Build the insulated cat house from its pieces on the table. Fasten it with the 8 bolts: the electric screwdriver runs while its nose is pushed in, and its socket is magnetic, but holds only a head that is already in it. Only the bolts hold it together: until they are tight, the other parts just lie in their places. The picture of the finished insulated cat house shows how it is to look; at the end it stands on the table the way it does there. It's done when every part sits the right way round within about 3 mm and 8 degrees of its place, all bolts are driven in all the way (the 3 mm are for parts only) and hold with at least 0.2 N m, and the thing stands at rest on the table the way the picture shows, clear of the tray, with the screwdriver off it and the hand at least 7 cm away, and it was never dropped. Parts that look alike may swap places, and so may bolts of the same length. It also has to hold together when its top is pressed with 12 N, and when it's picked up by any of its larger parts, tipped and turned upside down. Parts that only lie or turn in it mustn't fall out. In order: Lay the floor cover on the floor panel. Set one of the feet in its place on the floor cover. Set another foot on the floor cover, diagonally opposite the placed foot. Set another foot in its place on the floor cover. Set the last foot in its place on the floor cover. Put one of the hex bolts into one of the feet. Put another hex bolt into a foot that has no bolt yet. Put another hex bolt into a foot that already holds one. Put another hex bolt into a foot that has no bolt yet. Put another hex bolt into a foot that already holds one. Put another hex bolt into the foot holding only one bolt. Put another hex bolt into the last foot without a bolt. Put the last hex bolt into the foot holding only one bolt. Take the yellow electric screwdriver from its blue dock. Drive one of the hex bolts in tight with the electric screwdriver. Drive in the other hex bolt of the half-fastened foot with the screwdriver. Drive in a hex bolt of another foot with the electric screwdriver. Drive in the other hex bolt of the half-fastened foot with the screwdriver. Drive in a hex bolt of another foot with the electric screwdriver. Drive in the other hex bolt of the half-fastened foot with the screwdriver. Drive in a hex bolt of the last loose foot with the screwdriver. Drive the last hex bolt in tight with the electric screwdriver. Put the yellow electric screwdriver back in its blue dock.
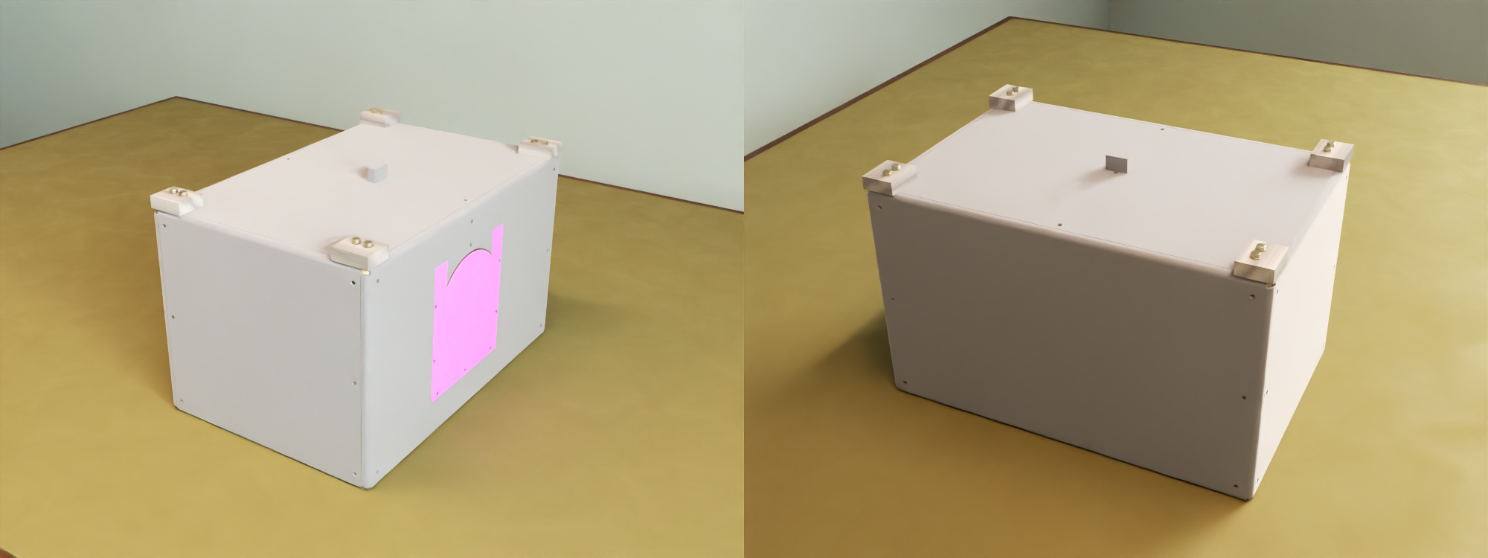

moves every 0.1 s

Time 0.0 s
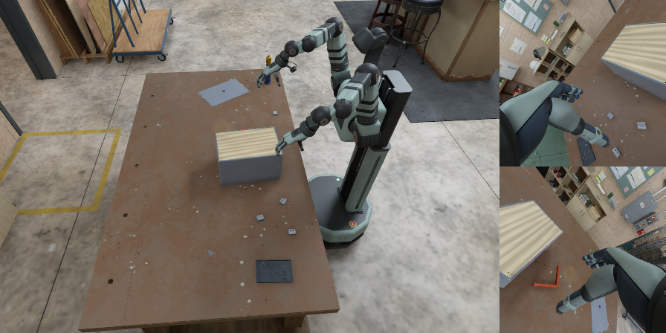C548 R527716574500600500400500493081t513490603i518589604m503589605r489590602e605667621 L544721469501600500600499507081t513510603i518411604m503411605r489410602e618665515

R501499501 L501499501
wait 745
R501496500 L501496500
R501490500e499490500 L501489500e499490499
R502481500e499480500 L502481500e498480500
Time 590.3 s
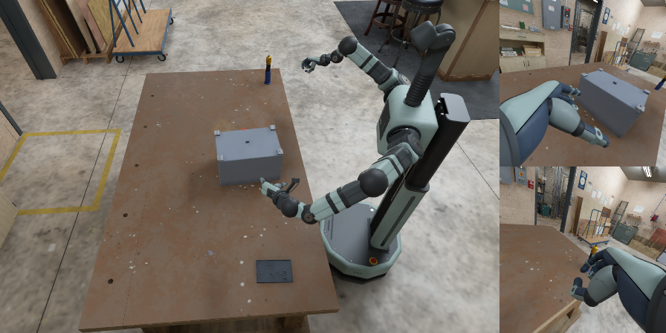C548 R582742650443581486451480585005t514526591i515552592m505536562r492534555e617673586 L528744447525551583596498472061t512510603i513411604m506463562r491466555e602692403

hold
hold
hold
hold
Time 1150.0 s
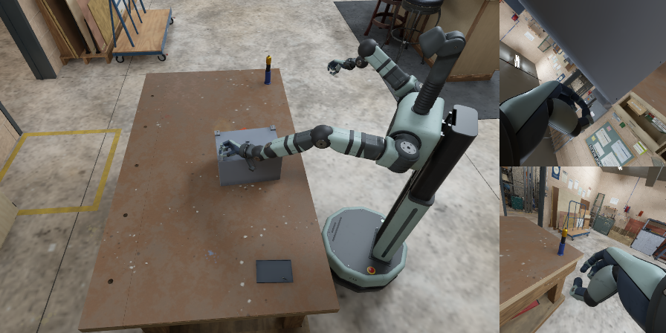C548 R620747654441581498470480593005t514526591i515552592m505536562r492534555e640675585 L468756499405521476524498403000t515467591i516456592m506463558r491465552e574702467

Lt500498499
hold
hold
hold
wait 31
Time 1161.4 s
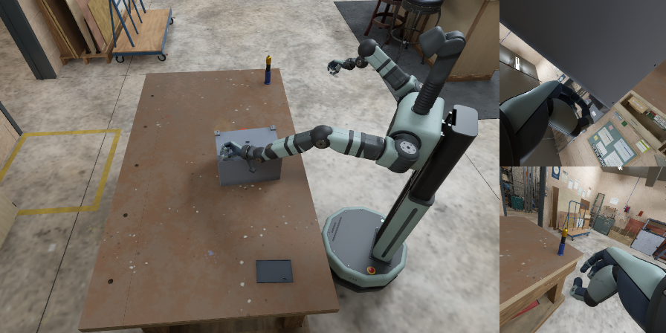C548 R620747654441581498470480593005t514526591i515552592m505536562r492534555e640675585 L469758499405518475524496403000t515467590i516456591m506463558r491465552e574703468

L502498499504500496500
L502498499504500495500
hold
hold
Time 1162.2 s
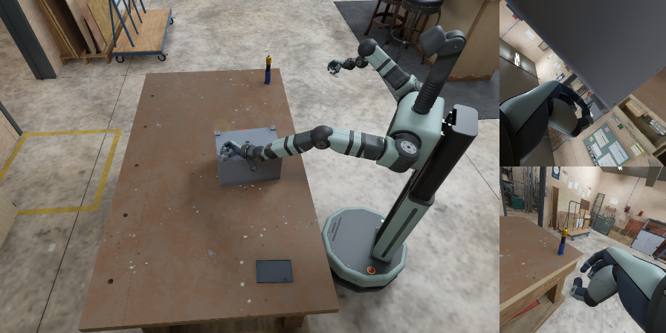C548 R620747654441581498470480593005t514526591i515552592m505536562r492534555e640675585 L469758499406523476524499403000t515467590i516456591m506463558r491465552e574702466

hold
hold
hold
hold
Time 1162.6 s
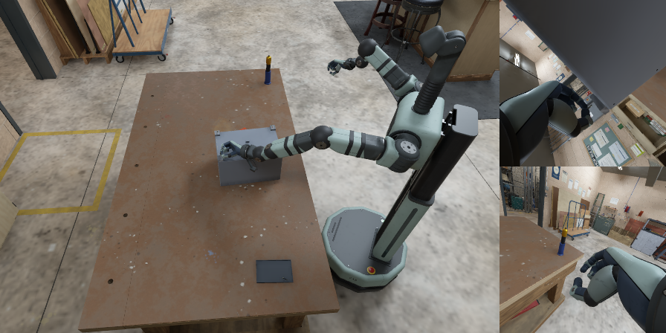C548 R620747654441581498470480593005t514526591i515552592m505536562r492534555e640675585 L469758499406523476524499403000t514467590i516456592m506463558r491465552e574702466

hold
Lt501499500
hold
hold
Lt500498499
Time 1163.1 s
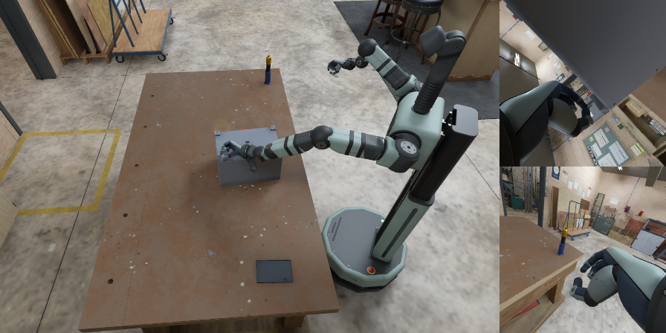C548 R620747654441581498470480593005t514526591i515552592m505536562r492534555e640675585 L469758499406523476524499403000t515467591i516456592m506463558r491465552e574702466

hold
hold
hold
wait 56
L501499499500500501500
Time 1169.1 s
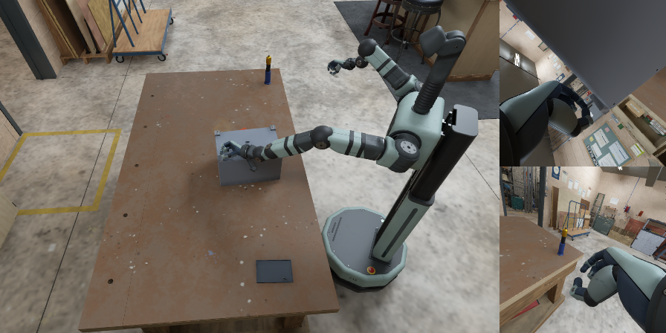C548 R620747654441581498470480593005t514526591i515552592m505536562r492534555e640675585 L469758499406523476524499403000t514467591i516456592m506463558r491465552e574702466

L501499499499500504500
L502500499499500506500
L502500499500500505500
hold
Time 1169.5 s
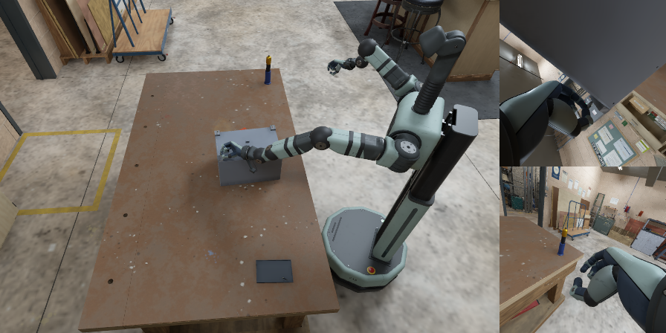C548 R620747654441581498470480593005t514526591i515552592m505536562r492534555e640675585 L469758499404517476524500403000t514467591i516456592m506463558r491465552e574703466

hold
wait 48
R501500499 L502500499
R501503499 L502503499
R501506499e499509499 L501505499
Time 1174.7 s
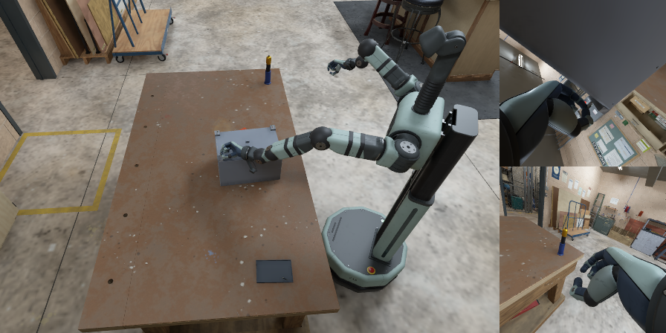C548 R620748654441581498470480593005t514526591i515552592m505536562r492534555e640676585 L469759499404517476524500403000t514467591i516456592m506463558r491465552e574704466

R501505499 L501504499
R501501499
hold
hold
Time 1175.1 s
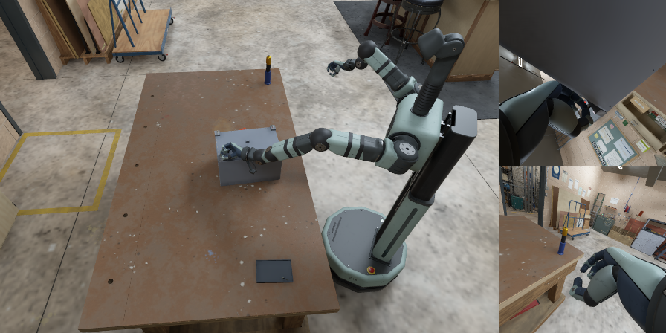C548 R619749654441581498470480593005t514526591i515552592m505536562r492534555e640677585 L469760499404517476524500403000t514467591i516456592m506463558r491465552e574705466

hold
hold
hold
hold
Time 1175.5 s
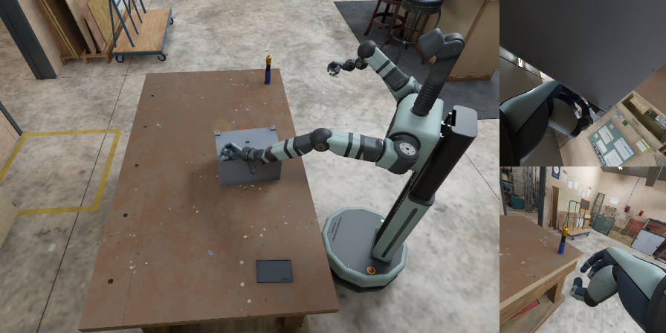C548 R620749654441581498470480593005t514526591i515552592m505536562r492534555e640677585 L469760499404517476524500403000t514467591i516456592m506463558r491465552e574705466

hold
hold
hold
hold
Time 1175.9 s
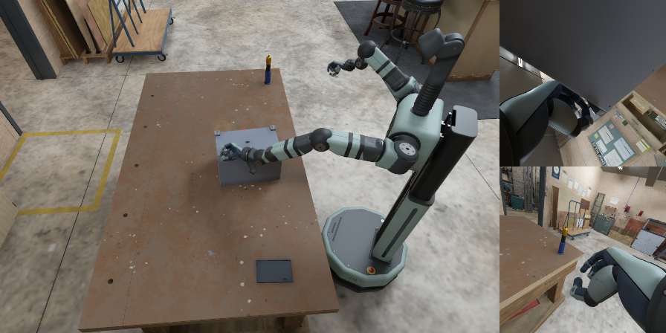C548 R620749654441581498470480593005t514526591i515552592m505536562r492534555e640677585 L469760499404517476524500403000t514467591i516456592m506463558r491465552e574705466

hold
hold
hold
hold
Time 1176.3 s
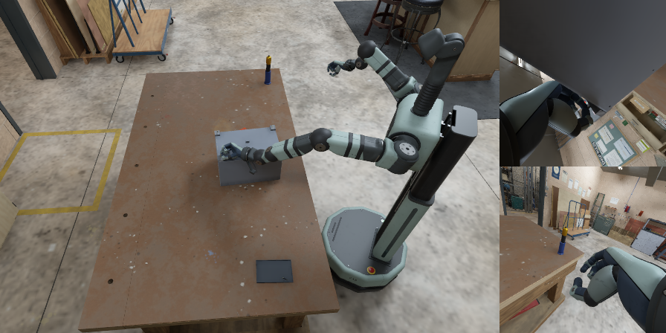C548 R620749654441581498470480593005t514526591i515552592m505536562r492534555e640677585 L469760499404517476524500403000t514467591i516456592m506463558r491465552e574705466

hold
hold
hold
hold
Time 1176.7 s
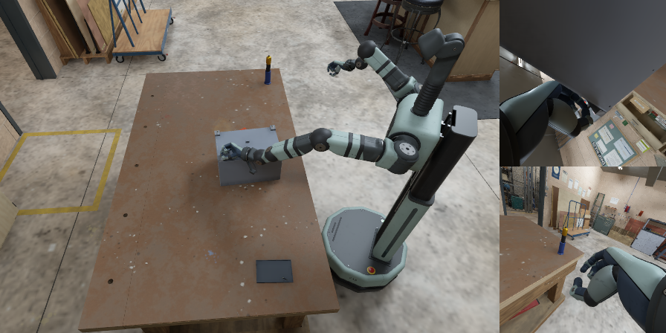C548 R620749654441581498470480593005t514526591i515552592m505536562r492534555e640677585 L469760499404517476524500403000t514467591i516456592m506463558r491465552e574705466

hold
hold
hold
hold
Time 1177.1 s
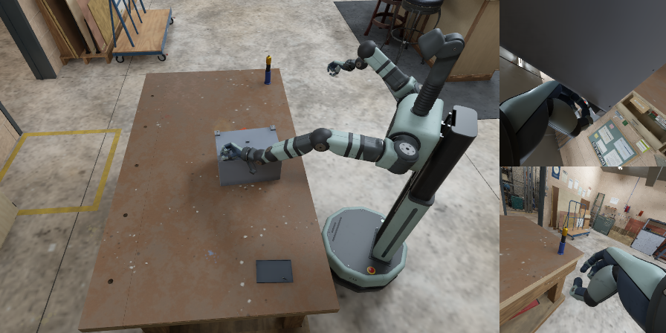C548 R620749654441581498470480593005t514526591i515552592m505536562r492534555e640677585 L469760499404517476524500403000t514467591i516456592m506463558r491465552e574705466

hold
hold
hold
hold
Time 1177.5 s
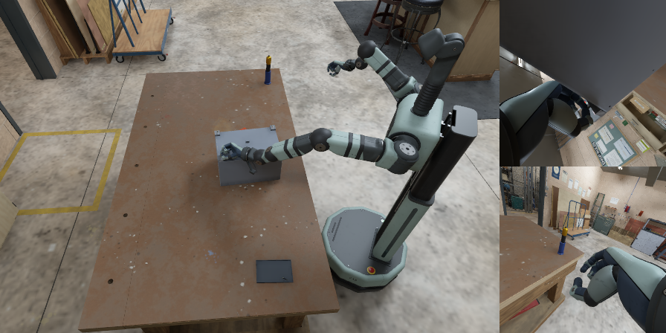C548 R620749654441581498470480593005t514526591i515552592m505536562r492534555e640677585 L469760499404517476524500403000t514467591i516456592m506463558r491465552e574705466

hold
hold
hold
hold
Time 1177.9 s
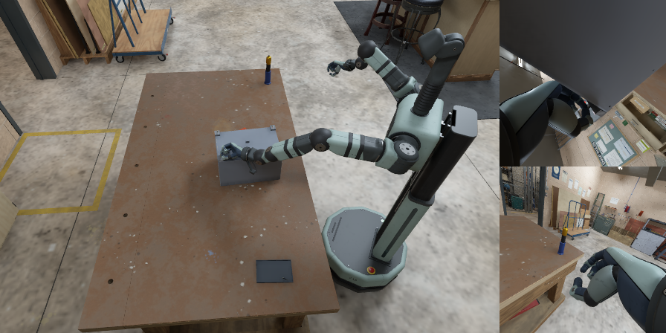C548 R620749654441581498470480593005t514526591i515552592m505536562r492534555e640677585 L469760499404517476524500403000t514467591i516456592m506463558r491465552e574705466

hold
R501500499 L501501499
R501501499
hold
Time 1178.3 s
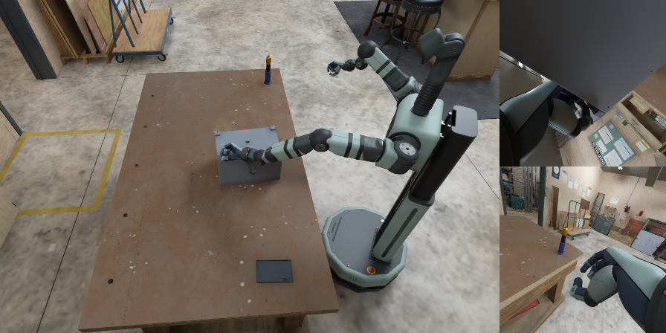C548 R620749654441581498470480593005t514526591i515552592m505536562r492534555e640677585 L469760499404517476524500403000t514467591i516456592m506463558r491465552e574706466

R501500499
L502499499
hold
hold
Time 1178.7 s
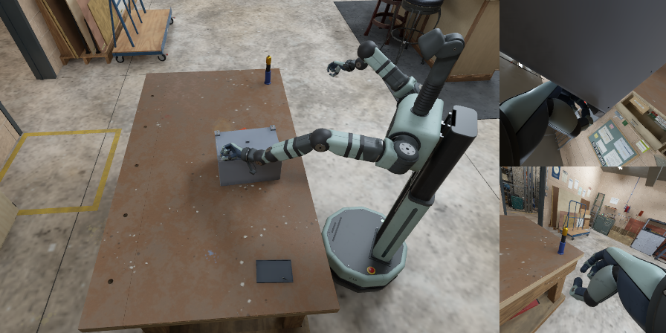C548 R620750654441581498470480593005t514526591i515552592m505536562r492534555e640678585 L469761499404517476524500403000t514467591i516456592m506463558r491465552e574706466

hold
hold
hold
Lt500499500i500501500
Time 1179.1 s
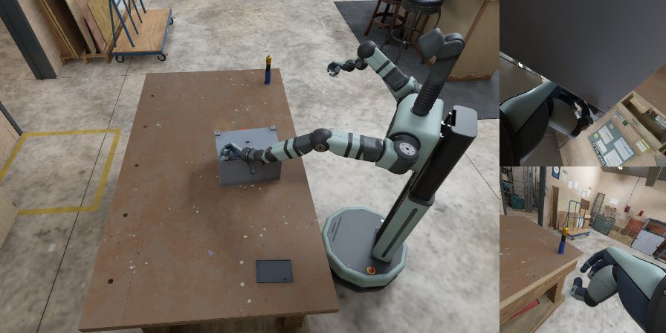C548 R620750654441581498470480593005t514526591i515552592m505536562r492534555e640678585 L469761499404517476524500403000t514467591i516456592m506463558r491465552e574706466

Lt500501500i500499500
hold
Lt500502500
Lt500504500i499495500m500500501r500500501
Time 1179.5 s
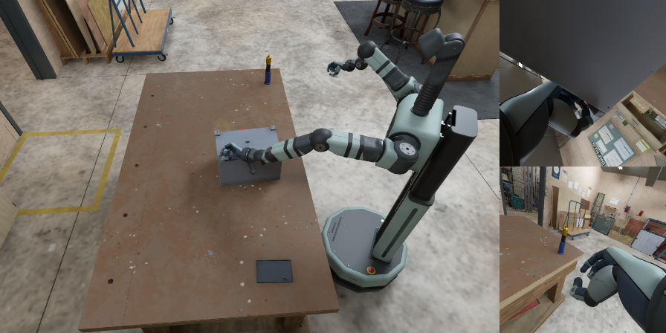C548 R620750654441581498470480593005t514526591i515552592m505536562r492534555e640678585 L469761499404517476524500403000t514468591i516456592m506463558r491465552e574706466

Lt500507500i499492500m500501503r500501502
Lt500505500r500501503
Lm500500503
hold
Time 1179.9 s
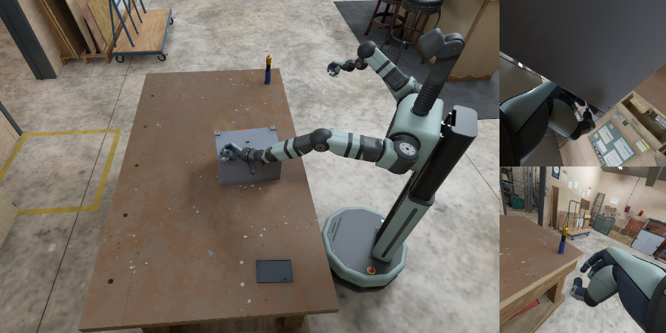C548 R620750654441581498470480593005t514526591i515552592m505536562r492534555e640678585 L469761499404517476524500403005t514474591i515448592m506464561r491466555e574706466

hold
hold
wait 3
L503499500
L505498501
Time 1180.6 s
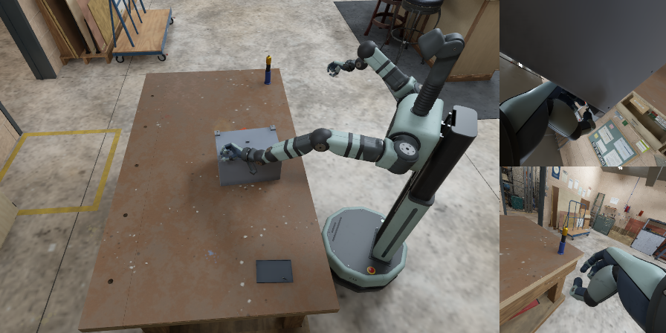C548 R620750654441581498470480593005t514526591i515552592m505536562r492534555e640678585 L470761499404517476524500403006t514474591i515448592m506463562r491466555e574705466

L508496502
L510494502
L511491502
L512489502
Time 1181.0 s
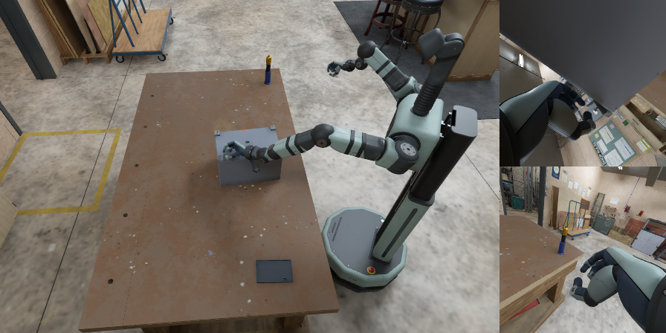C548 R620750654441581498470480593005t514526591i515552592m505536562r492534555e640678585 L473758500404517476524500403006t514474591i515448592m506463562r491466555e575700467

L509492501
hold
L501499499
hold
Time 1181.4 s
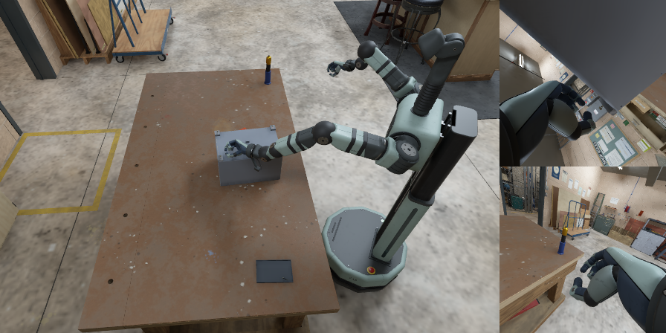C548 R620750654441581498470480593005t514526591i515552592m505536562r492534555e640678585 L475757500404517476524500403006t514474591i515448592m506463562r491466555e575697467

hold
hold
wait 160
L502498498
L505496494499501498500
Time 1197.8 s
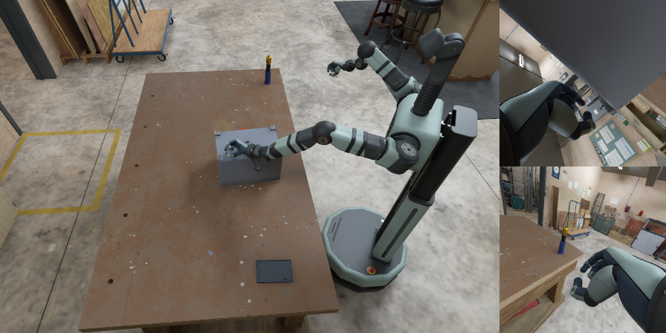C548 R620750654441581498470480593005t514526591i515552592m505536562r492534555e640678585 L475756500404517476524500403006t514474591i515448592m506463562r491466555e575697467

L510495489498502495500t500497500i500502500
L517494480498503492500t500496499i500502499
L525496473498503490500t501493497i501506497m500500498r500500498
L533498465498504487500t502491495i502508495m500500497e509468479
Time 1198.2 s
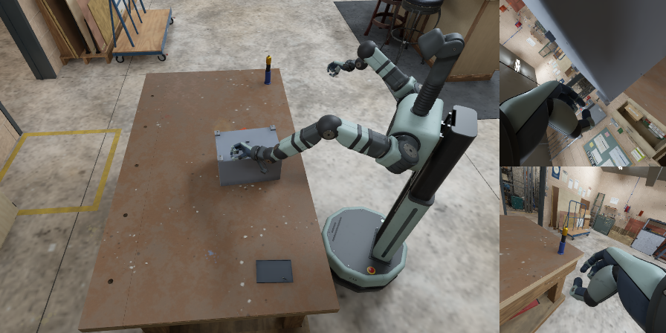C548 R620750654441581498470480593005t514526591i515552592m505536562r492534555e640677585 L483755492406528480519494402000t515469589i516451590m506463561r491466554e577687463

L538501462498504486500t501493496i501507497r500500497
L539505461498504486500t500504502i499497503m499500500r501500500
L537508461498504487500m499500502r500500502
L536510461498504487500r500500503e506487475
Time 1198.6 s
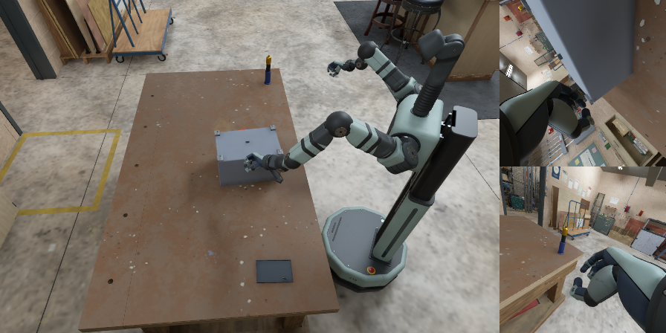C548 R620750654441581498470480593005t514526591i515552592m505536562r492534555e641678585 L497758478411543483513489402000t515469589i515452591m505463560r492466554e582675454

L536511461498504488500m500500502
L537512460499504488500
L537513459499503488500
L536513460499503488500
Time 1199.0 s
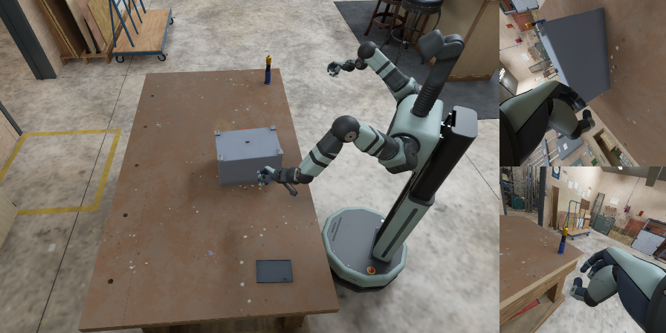C548 R620750654441581498470480593005t514526591i515552592m505536562r492534555e640678585 L514764459421559487505485401002t515471590i515450592m505463562r491466556e584671443

L534512462500503488500
L534512464500503488500
L534513464500503488500
L534513464500502489500
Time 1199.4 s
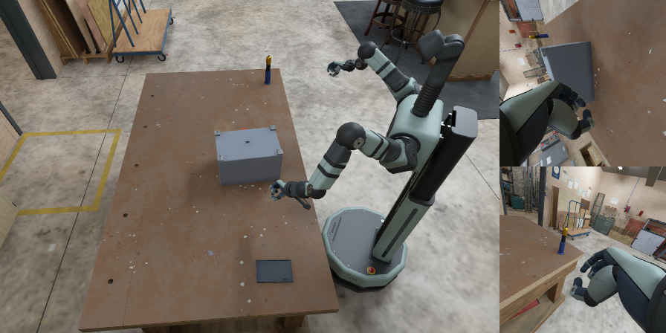C548 R620750654441581498470480593005t514526591i515552592m505536562r492534555e640678585 L527769446430571490498484401002t515471590i515450592m505463562r491466556e586670434

L536513463500502489500
L537512462500502488500
L538512461500502488500
L538513461500502489500
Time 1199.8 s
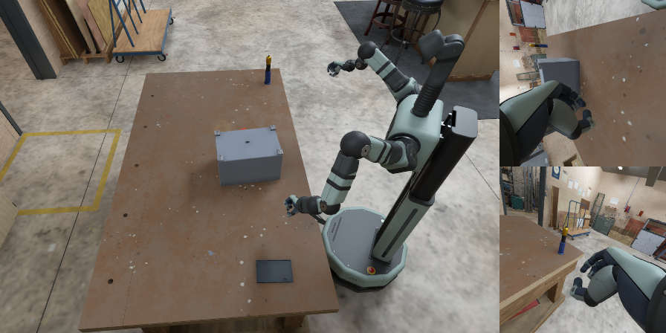C548 R620750654441581498470480593005t514526591i515552592m505536562r492534555e640678585 L544775429444582492492485401002t515471590i515450592m505463562r491466556e588672425

L538514462500502489500
L538513461500502488500
L537512460501502488500
L537513460501502489500
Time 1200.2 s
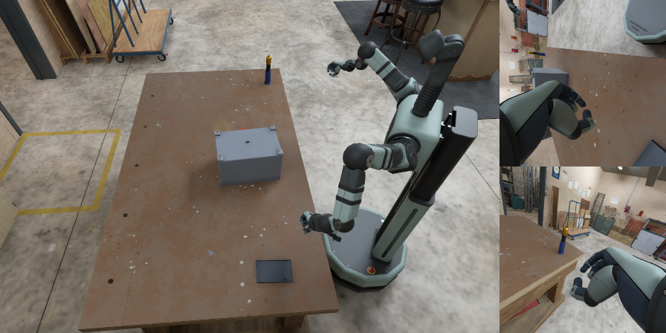C548 R619750654441581498470480593005t514526591i515552592m505536562r492534555e640678585 L558780414456590494488488402002t515471590i515450592m505463562r491466556e590676416

L536513460501502489500
L534513461501502489500
L533513463501501488500
L534514464501501488500
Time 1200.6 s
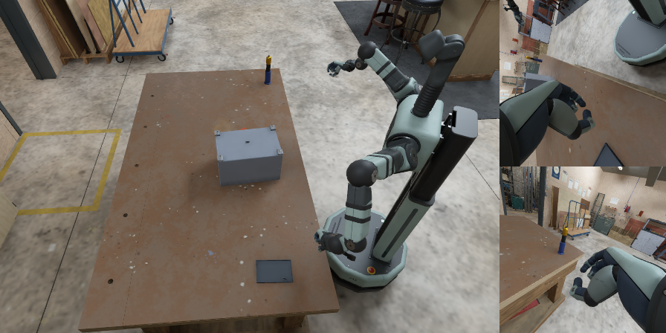C548 R619749653441581498470480593005t514526591i515552592m505536562r492534555e640678585 L575787396473596497483492402002t515471590i515450592m505463562r491466556e592684406

L535515464501501488500
L535517464501501488500
L532518465501501488500
L528519468501501489500
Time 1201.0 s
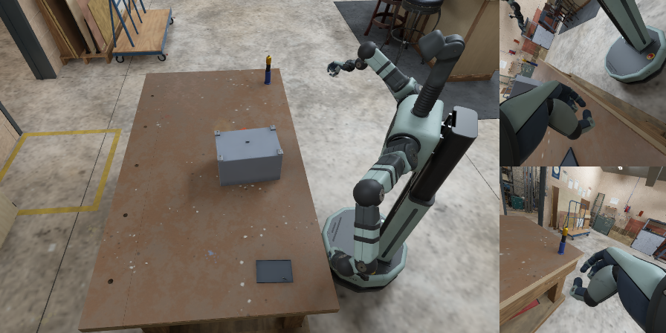C548 R619749653441581498470480593005t514526591i515552592m505536562r492534555e640678585 L589795381491600499481497402002t515471590i515450592m505463562r491466556e598695395

L522518474501500490500
L516515483501500493500
L509510491500500495500
L504504496
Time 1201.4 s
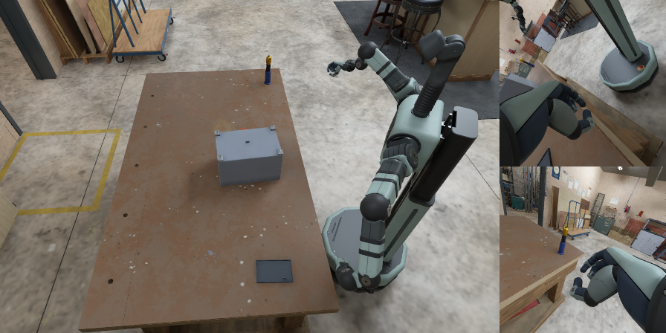C548 R619749653441581498470480593005t514526591i515552592m505536562r492534555e640678585 L595801374500600500480500402002t515471590i515450592m505463562r491466556e604704388

L502500499
hold
hold
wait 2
B500501499
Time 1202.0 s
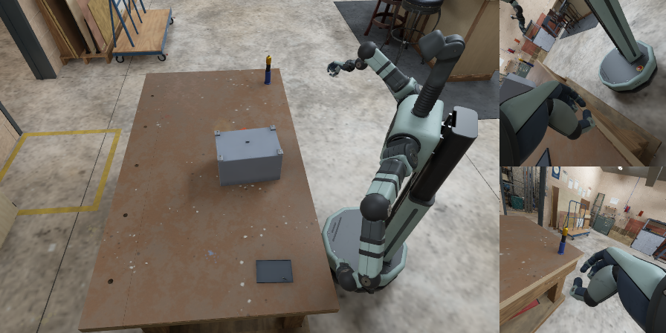C548 R619750653441581498470480593005t514526591i515552592m505536562r492534555e640678585 L595801374501600500480500402002t515471590i515450592m505463562r491466556e604705388

B502508492
B506521480
B511535467
B515546457
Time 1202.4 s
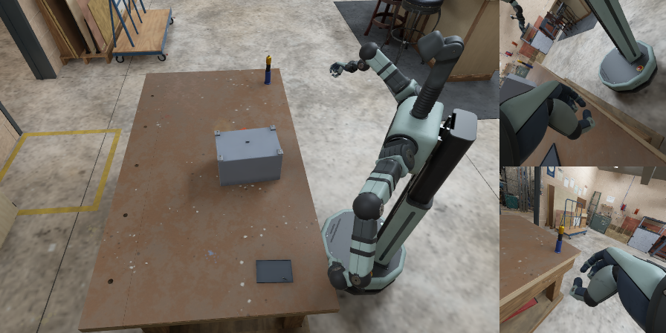C548 R624750652441580501475480595005t514526591i515552592m505536562r492534555e640678581 L585800374500600499475499403002t515471590i515450592m505463562r491466556e593705386

B517552451
B518553449
B517551451
B514544458
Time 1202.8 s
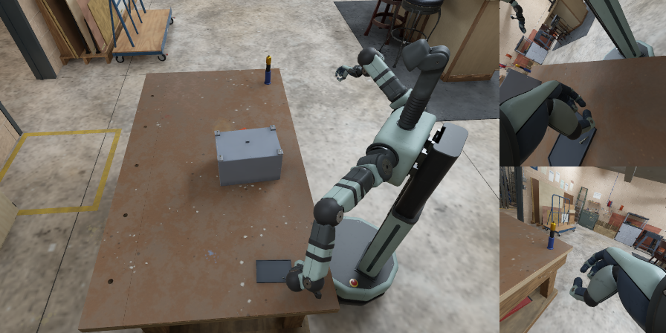C548 R629749641442581510489480597005t514526591i515552592m505536562r492534555e637678570 L551801373501600500462500408002t515471590i515450592m505463562r491466556e563705385

B511533468
B506520481
hold
hold
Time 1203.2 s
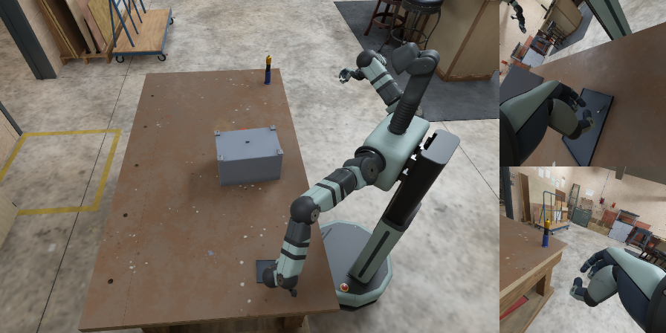C548 R632749638443581514495480598005t514526591i515552592m505536562r492534555e636678566 L537801374501600500456500410002t515471590i515450592m505463562r491466556e549704386

hold
hold
hold
hold
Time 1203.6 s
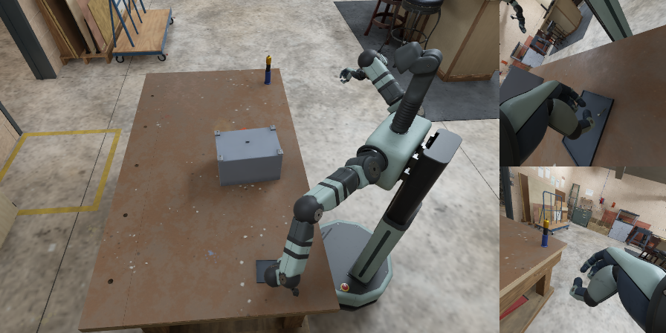C548 R633750638443581513495480598005t514526591i515552592m505536562r492534555e636678566 L538800374500600500456500410002t515471590i515450592m505463562r491466556e550705385

hold
hold
hold
hold
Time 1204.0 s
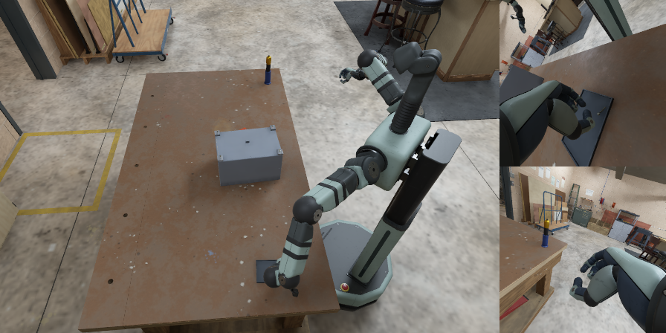C548 R633750638443581514495480598005t514526591i515552592m505536562r492534555e636678566 L538800374500600500456500410002t515471590i515450592m505463562r491466556e550704385

hold
hold
hold
hold
hold
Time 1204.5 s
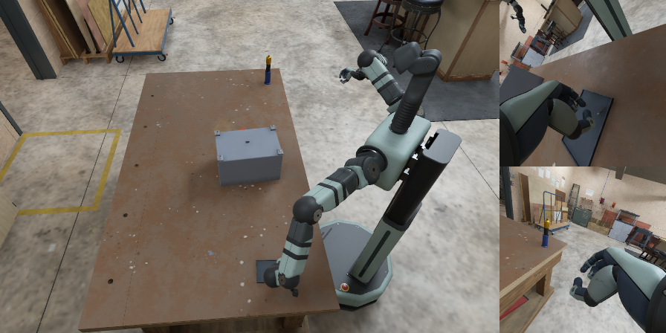C548 R633750638443581514495480598005t514526591i515552592m505536562r492534555e636678566 L538801374500600500456500410002t515471590i515450592m505463562r491466556e550705385

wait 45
L501500500
L501503500500499500500
L502506501
L502511501500498500500
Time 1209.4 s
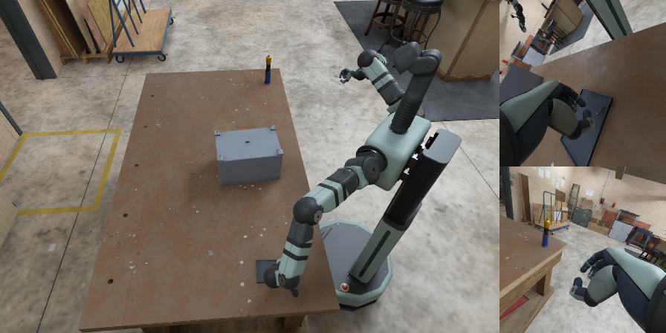C548 R633750638443581514495480598005t514526591i515552592m505536562r492534555e636678566 L538802374501600500457500410002t515471590i515450592m505463562r491466556e550705385

L502515502500497500500
L502516502500497501500
L503514501500497501500
L502510501
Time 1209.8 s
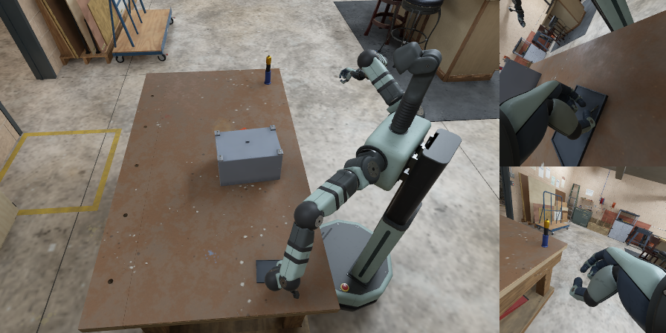C548 R633749638443581514495480598005t514526591i515552592m505536562r492534555e636678566 L538809375500600500460500408002t515471590i515450592m505463562r491466556e551709383

L501506500
L501502500
hold
hold
